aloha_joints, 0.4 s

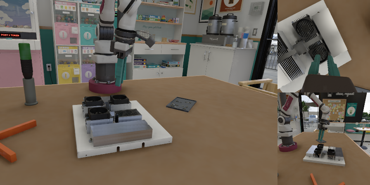R joints 6 28 105 -22 67 106, 344 -50 133, -18 -4 -98, -77 62 12, 17. Camera 949 -277 298, -85 43 -30, 43 90 5
[0.107, 0.486, 1.839, -0.387, 1.176, 1.852, 0.22]

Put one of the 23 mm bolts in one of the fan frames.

[-0.051, 0.441, 1.921, -0.337, 1.082, 1.372, 0.15]
